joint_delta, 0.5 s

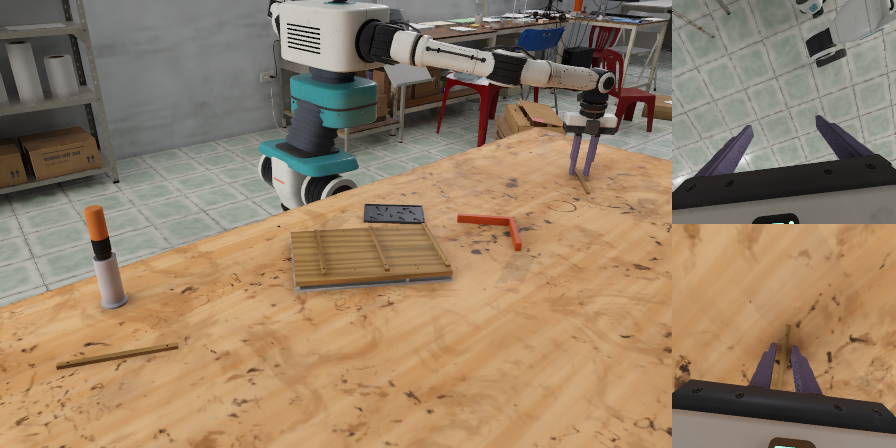R joints 74 65 -82 49 -90 80 -57, 471 -614 17, 0 0 -100, 65 -76 0, 28. L joints 105 67 -117 121 -92 76 -50, 376 299 62, 0 0 -100, -97 24 0, 116. Torso joints 302. Base. Camera -969 -1321 580, 54 70 -45, 79 -61 0

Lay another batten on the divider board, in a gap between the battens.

R498497500497500498500472
